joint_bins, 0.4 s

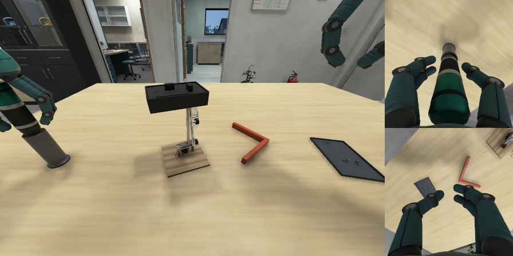R joints 80 73 -52 111 97 -99 -2, 430 -257 257, 0 0 -100, 52 85 0, 18, tips 0 -18 145, 12 17 147, -12 17 146. L joints 88 85 -91 105 97 -69 -23, 435 368 133, -2 0 -100, -50 86 1, 49, tips 0 34 146, 12 -33 147, -12 -33 147. Torso joints 472. Base. Head 0 35. Camera 196 0 280, 82 0 -57, 0 -100 0

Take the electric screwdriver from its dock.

128 128 128 128 128 128 128 36 128 128 128 128 128 128 128 128 128 125 128 127 128 127 130 127 101 128 128 128 128 128 128 128 128 128 128 128 128 128 128 128
